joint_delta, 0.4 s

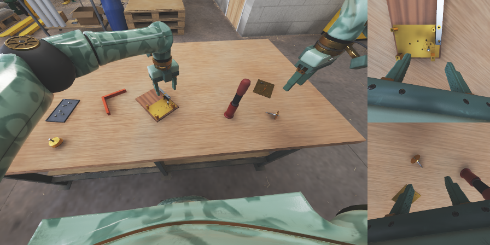R joints 98 71 -76 94 -134 125 139, 495 -441 210, 0 0 -100, -36 93 0, 62. L joints 104 4 -103 57 127 -97 106, 606 36 121, 1 3 -100, 40 -91 -2, 70. Torso joints 251. Base. Camera 173 -7 511, 54 -5 -84, -9 -100 0

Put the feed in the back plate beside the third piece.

R386536493454562323349500 L500500500499500500500500 B500500500
